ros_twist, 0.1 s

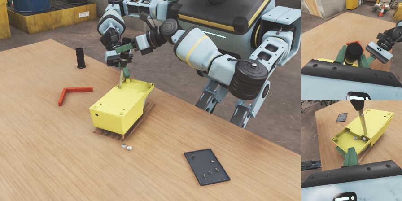R 450 -192 128, 28 82 -49, 95 -32 1, 0. L 502 -153 263, 47 -79 -40, -88 -43 -19, 33. Base. Camera 1160 668 656, -61 -61 -51, -71 70 0

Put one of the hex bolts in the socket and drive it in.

right_twist: {linear: {x: 0.000, y: 0.000, z: 0.000}, angular: {x: 0.00, y: 0.00, z: 0.00}}
right_gripper: {position: 0.000}
left_twist: {linear: {x: 0.000, y: 0.000, z: 0.000}, angular: {x: 0.00, y: 0.00, z: 0.00}}
left_gripper: {position: 0.001}
cmd_vel: {linear: {x: 0.000, y: 0.000}, angular: {z: 0.00}}
